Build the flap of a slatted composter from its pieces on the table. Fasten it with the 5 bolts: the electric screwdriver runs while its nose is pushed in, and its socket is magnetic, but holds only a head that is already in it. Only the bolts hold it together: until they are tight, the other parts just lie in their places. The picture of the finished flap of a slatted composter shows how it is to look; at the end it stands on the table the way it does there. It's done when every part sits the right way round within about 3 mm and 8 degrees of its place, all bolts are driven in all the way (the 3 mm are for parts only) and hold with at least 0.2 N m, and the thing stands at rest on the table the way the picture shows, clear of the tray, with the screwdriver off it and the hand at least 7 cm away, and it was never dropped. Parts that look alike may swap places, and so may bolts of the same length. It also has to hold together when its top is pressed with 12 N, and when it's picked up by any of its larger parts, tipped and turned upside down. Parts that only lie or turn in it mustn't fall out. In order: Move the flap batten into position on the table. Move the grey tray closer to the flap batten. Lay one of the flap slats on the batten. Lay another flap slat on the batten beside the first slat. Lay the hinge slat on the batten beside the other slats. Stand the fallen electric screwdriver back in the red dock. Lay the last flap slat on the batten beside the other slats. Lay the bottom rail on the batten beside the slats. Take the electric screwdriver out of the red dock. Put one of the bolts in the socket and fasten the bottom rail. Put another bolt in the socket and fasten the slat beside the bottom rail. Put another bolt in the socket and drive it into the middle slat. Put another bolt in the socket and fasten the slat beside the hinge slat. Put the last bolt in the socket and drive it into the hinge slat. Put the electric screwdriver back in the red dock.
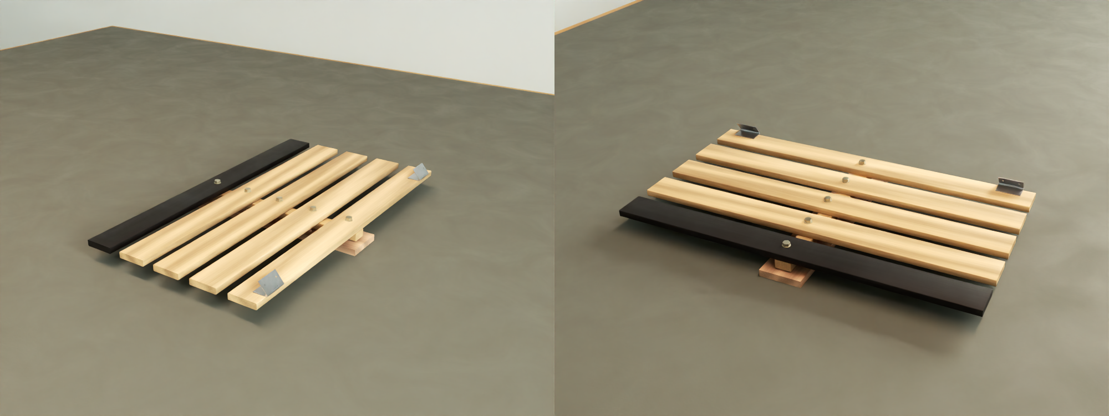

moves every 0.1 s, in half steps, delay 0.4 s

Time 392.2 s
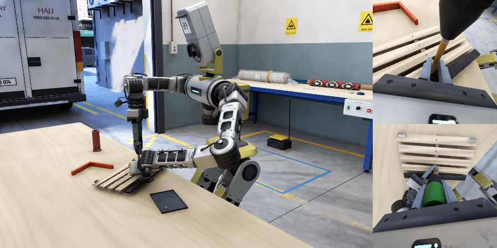C514 R449593560500600499514500599037e434543631 L448631562469556577593500537018e530584491

R497514500
hold
hold
R500512500
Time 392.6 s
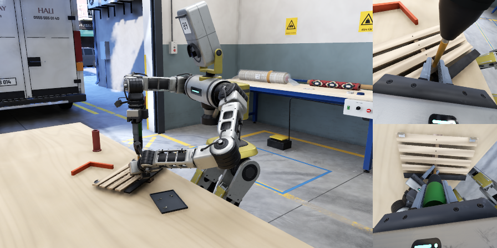C514 R449593560500600499514500599037e434543631 L448631562469556577593500537018e530584491

hold
hold
Re516654477
hold
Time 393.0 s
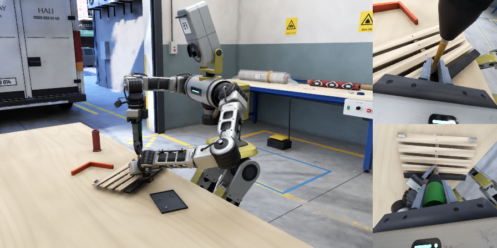C514 R448593560501600499514500599037e434543631 L448631562469556577593500537018e530584491

hold
hold
hold
hold
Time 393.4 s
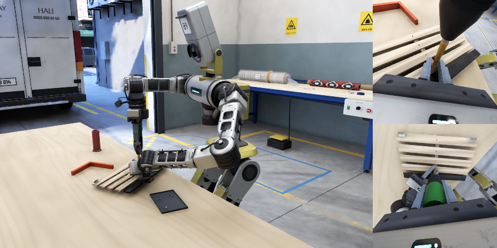C514 R449593560499600500513500599037e434551630 L448631562469556577593501537018e530585491

hold
hold
hold
hold
Re504518498
